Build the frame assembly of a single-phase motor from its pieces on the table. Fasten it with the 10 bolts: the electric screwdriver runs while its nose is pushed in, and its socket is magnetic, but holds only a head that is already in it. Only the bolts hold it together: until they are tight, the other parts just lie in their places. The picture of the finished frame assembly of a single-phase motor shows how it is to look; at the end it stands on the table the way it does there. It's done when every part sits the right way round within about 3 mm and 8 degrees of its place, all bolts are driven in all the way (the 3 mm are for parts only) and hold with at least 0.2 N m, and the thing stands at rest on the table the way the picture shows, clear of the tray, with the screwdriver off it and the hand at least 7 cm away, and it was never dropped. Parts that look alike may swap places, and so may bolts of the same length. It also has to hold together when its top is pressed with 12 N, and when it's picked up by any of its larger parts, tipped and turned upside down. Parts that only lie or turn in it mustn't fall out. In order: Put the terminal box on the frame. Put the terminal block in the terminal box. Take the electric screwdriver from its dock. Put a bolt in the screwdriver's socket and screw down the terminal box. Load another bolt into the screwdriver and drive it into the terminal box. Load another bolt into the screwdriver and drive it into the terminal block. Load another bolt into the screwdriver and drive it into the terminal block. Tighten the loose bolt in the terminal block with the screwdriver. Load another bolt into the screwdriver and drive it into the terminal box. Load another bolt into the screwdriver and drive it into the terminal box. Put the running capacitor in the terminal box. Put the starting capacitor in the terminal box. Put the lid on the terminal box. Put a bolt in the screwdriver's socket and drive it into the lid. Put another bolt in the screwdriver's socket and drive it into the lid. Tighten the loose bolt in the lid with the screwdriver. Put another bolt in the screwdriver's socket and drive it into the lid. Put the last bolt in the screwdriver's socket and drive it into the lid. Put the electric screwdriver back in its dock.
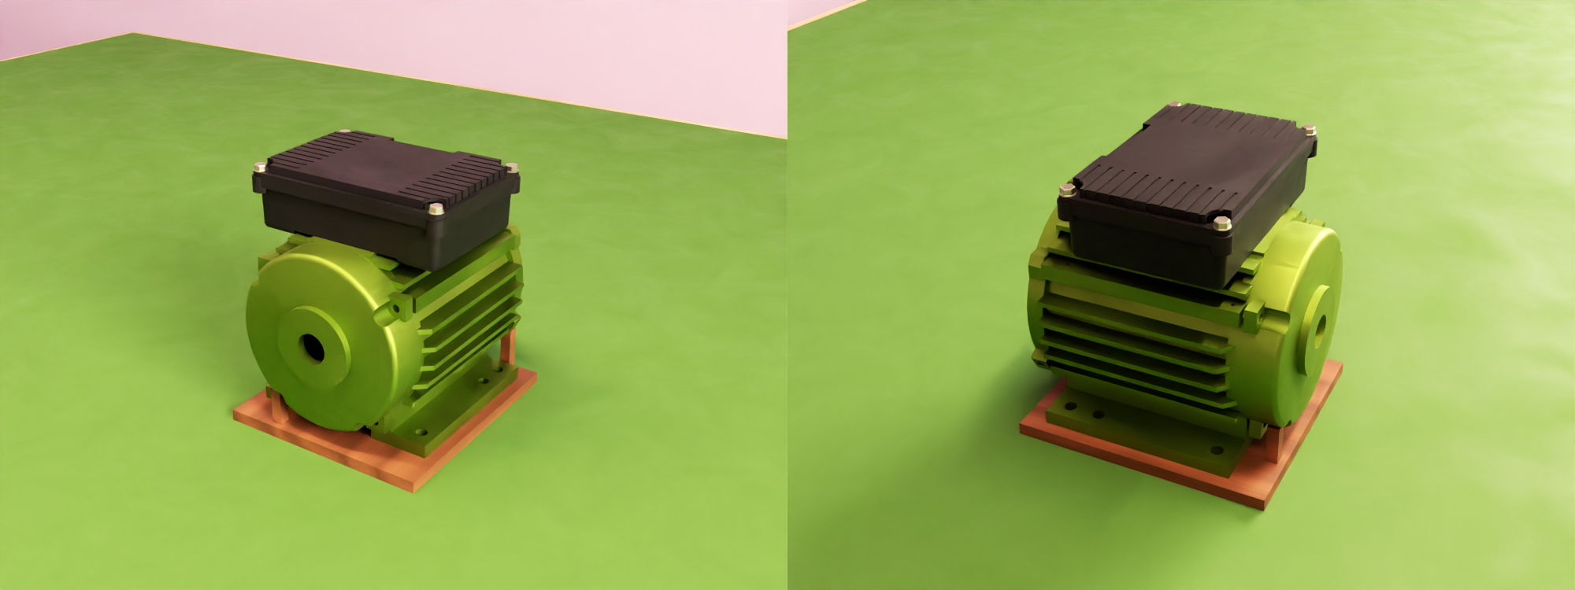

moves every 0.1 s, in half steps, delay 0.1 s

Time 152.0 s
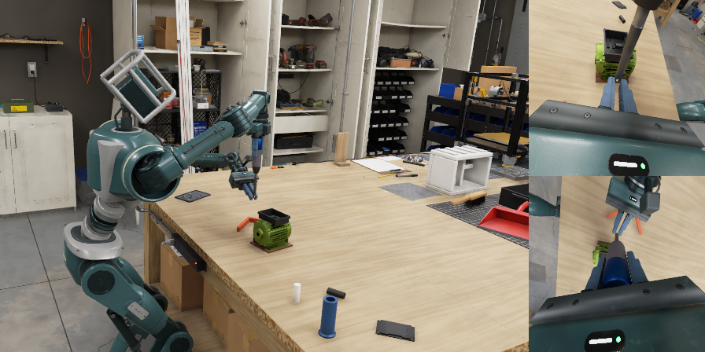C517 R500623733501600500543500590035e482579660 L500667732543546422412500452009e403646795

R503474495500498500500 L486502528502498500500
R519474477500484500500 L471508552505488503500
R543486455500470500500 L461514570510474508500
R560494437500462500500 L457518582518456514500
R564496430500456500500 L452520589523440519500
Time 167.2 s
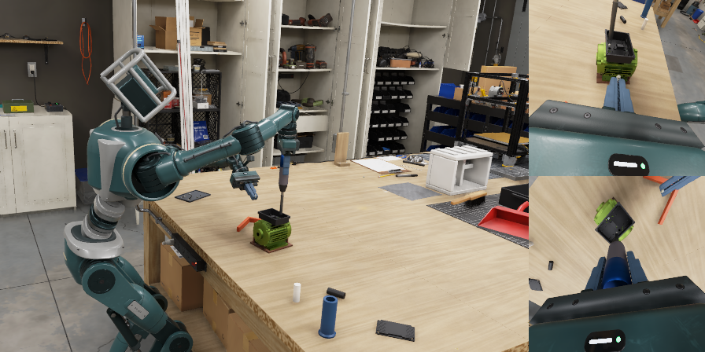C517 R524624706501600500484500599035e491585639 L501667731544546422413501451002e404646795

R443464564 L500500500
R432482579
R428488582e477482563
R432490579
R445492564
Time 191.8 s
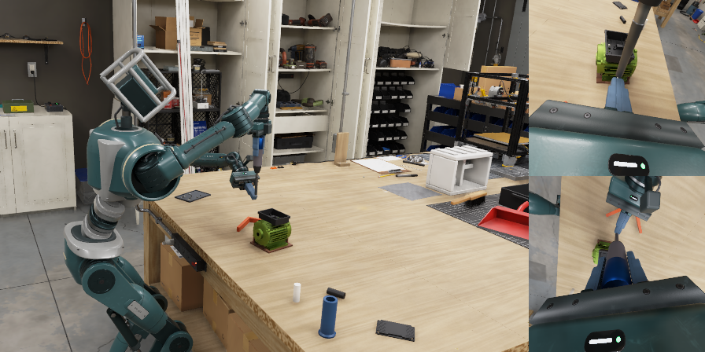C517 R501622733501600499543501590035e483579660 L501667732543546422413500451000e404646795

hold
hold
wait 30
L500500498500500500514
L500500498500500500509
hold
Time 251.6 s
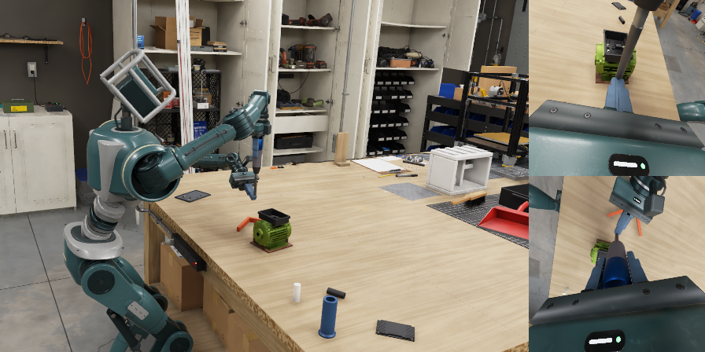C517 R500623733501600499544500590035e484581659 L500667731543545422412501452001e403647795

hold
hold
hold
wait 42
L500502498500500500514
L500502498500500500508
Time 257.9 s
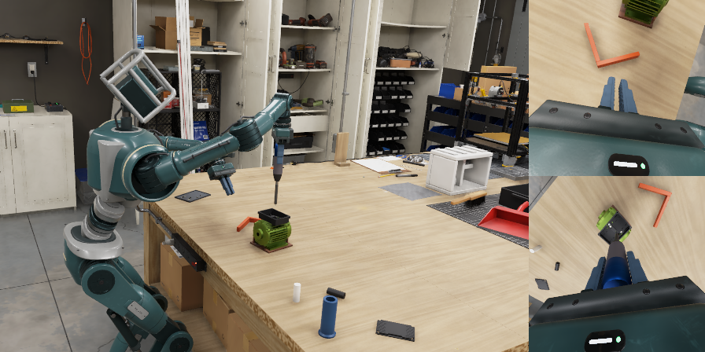C517 R520625705501600500484500599035e491586636 L470677768541583462432500427009e374631810

R500536500 L420522582525476531500
R500524500 L420518582524474534500
R500512500 L422516581522474536503e472476504
Re498500498 L418518582521476536503
L420516580521476536497
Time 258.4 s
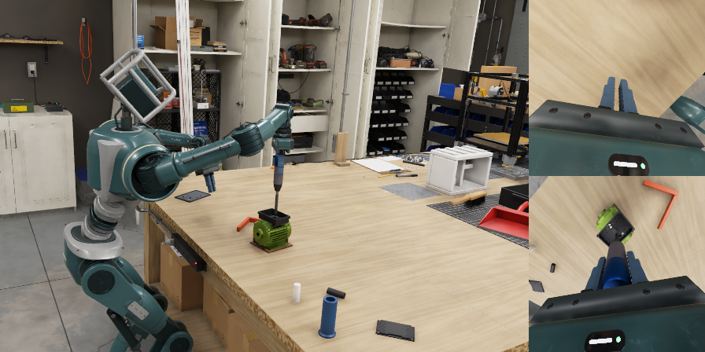C517 R520631705501600500484500599035e492588635 L448683791519598489451500413012e364625811

L418516580519476539500
L417516578517476539500
L416514574513474540500
L418512572513476538500
L421514569511476539500
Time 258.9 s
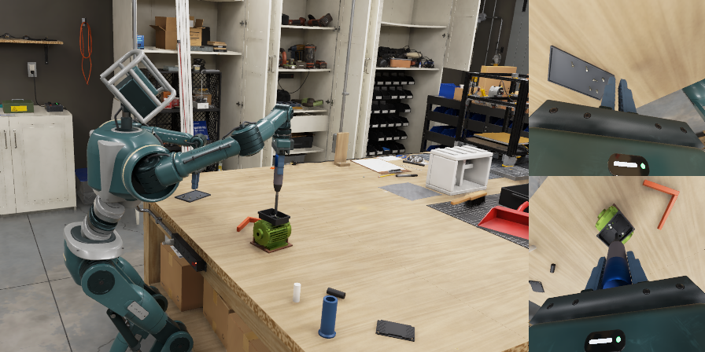C517 R520631705501600500484500599035e492588635 L428686810488599503471500404007e359624811

L430522563508478535500
L451536546506486525500
L469546527504492516500
R500498500 L487544513
L497534503500498502500
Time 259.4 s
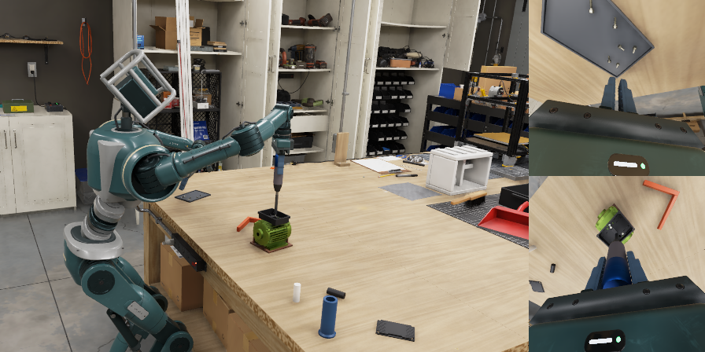C517 R520631705501600500484500599035e492588635 L413695823464593505485500401007e361626811

L500522500
L500512500
L500506500
hold
hold
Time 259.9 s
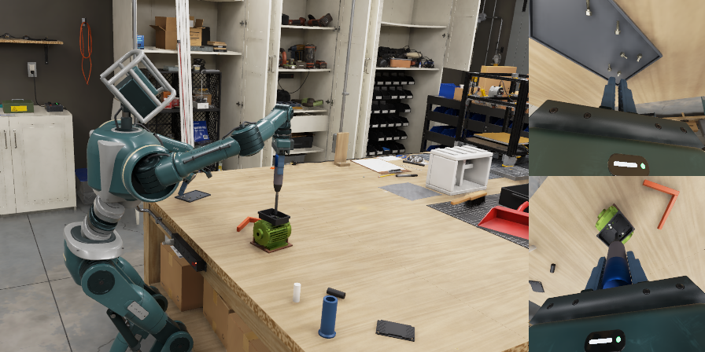C517 R520631705501600500484500599035e492588635 L413699823464593505485500401007e362627811

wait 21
R498500500 L498502500
R498504502 L498506500
R500506502 L498508500
R500506502 L500508498500498500500
R500504500 L500506498
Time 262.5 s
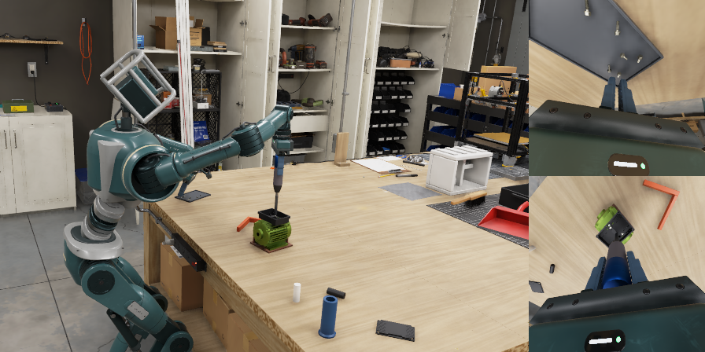C517 R520632705501600500484500599035e492589635 L413701823464593505485500401007e362628810

L500506500
L500508500
L500508500
L498506500
L500500500
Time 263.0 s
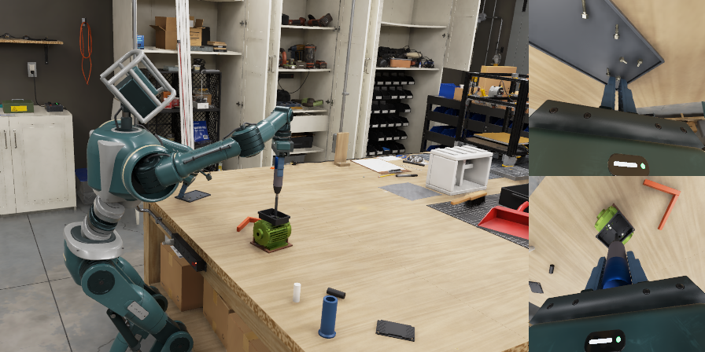C517 R520633705501600500484500599035e492589635 L413702823464593505486500401007e362628810

hold
hold
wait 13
R500500500
R498502500
R498502498
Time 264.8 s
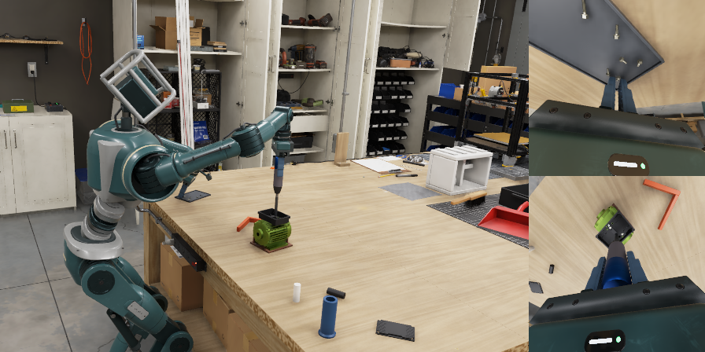C517 R520633705501600500484501599035e492589635 L413702823464593505486500401007e362628810

hold
R500500500
hold
hold
hold
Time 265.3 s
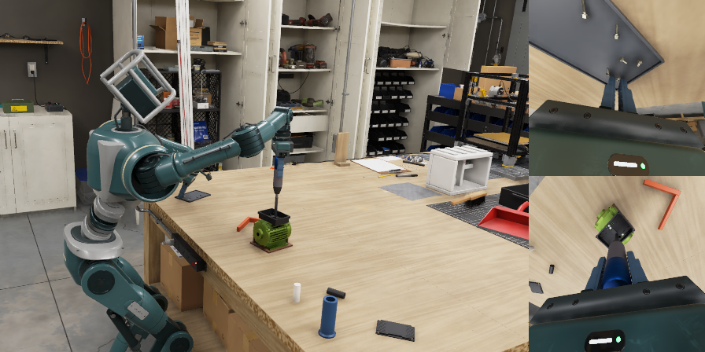C517 R520633705501600500484500599035e492589635 L413702823464593505486500401008e362628810

hold
hold
hold
hold
hold
hold
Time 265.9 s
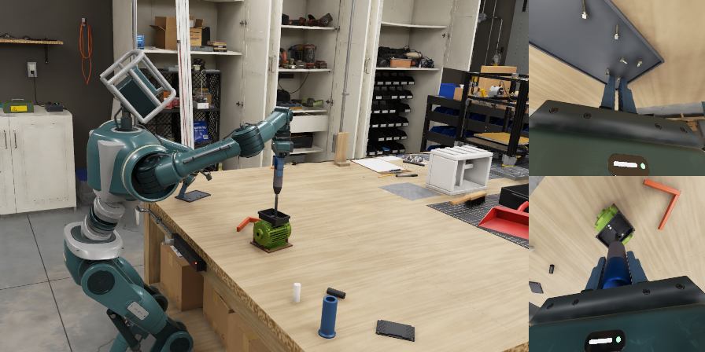C517 R520633705501600500484500599035e492589635 L413702823464593505486500401008e362628810

R500498500
R500496500
hold
R500496500
R500498500
R500502500
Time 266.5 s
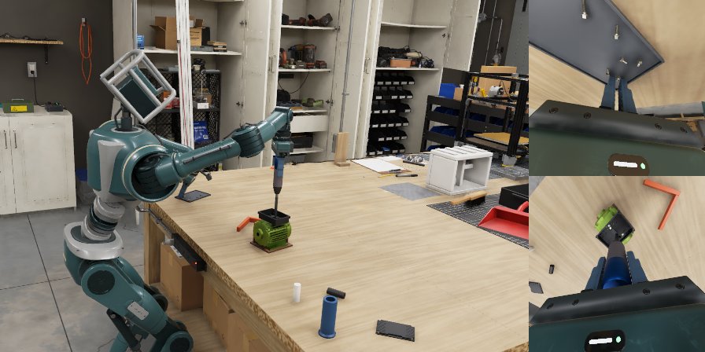C517 R520633705501600500484500599035e492589635 L413702823464593505486500401007e362628810

hold
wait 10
R500500500
R502498500
R502496500
hold
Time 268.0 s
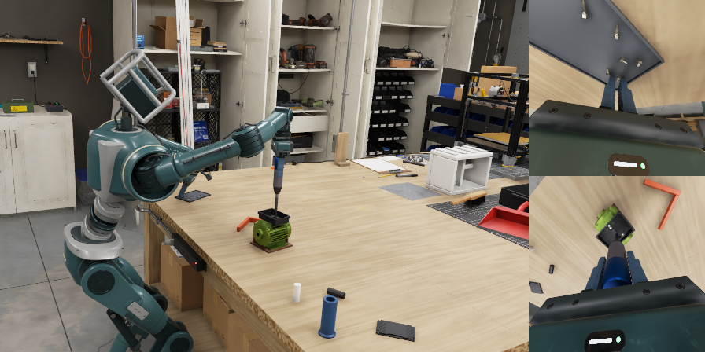C517 R520633705501600500484500599035e493589635 L413702823464593505486500401007e362628810

R500498502
R500500502
hold
R500500500
hold
hold
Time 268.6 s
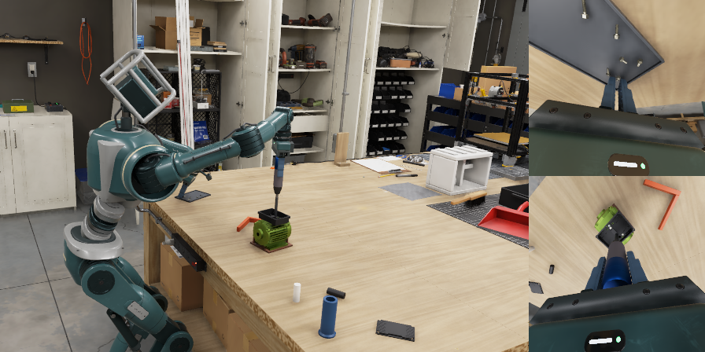C517 R520633705501600500484500599035e493589635 L413702823464593505486500401007e362628810

hold
hold
hold
hold
hold
hold
hold
hold
R500498500
R500496500
hold
hold
R500498500
R500502500
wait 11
R500500500
R500496500
hold
R502494500
R502496502
R500500502
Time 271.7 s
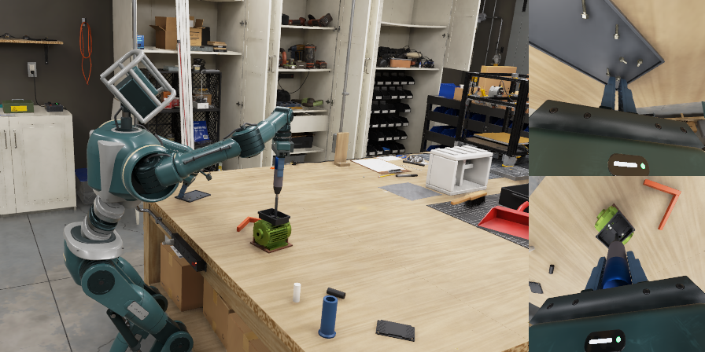C517 R520633705501600500484500599035e493589635 L413702823464593505486500401007e362628810

R500502500
R500502500
R500502500
hold
hold
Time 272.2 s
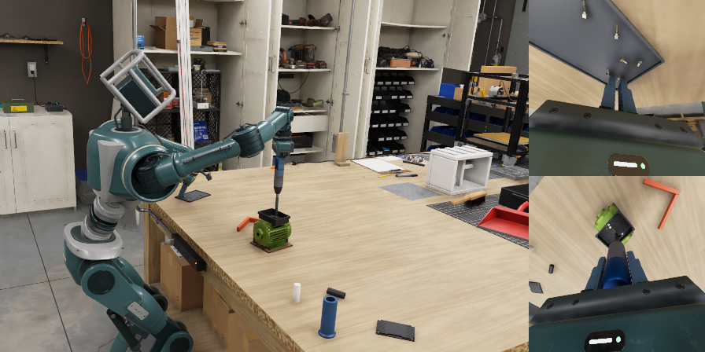C517 R521633705501600500484500599035e493589635 L413702823464593505486500401007e362628810

hold
hold
hold
hold
hold
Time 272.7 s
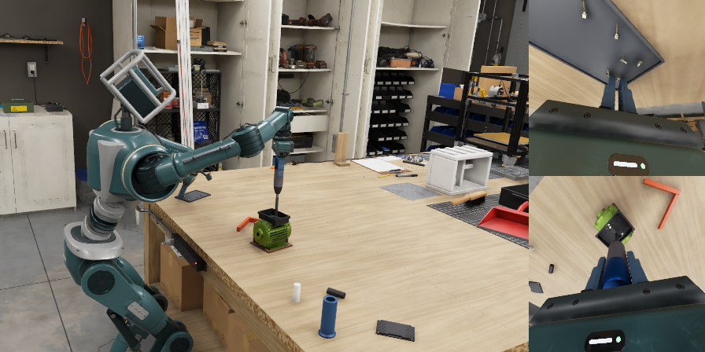C517 R520633705501600500484500599035e493589635 L413702823464593505486500401008e362628810

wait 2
R500500500
R500496500
R498496498
R496496499
R498498498
R500500498
hold
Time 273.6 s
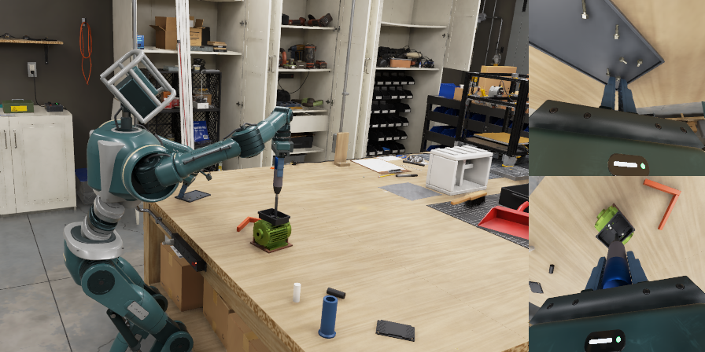C517 R520633705501600500484500599035e493589635 L413702823464593505486500401007e362628810

R500500500
hold
hold
hold
hold
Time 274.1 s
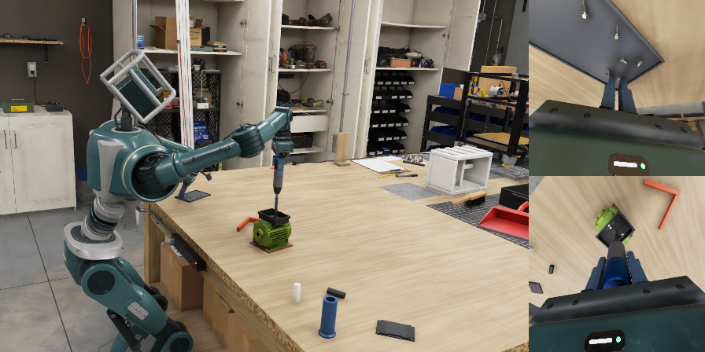C517 R520633705501600500484500599035e493589635 L413702823464593505486500401008e362628810

hold
hold
hold
hold
hold
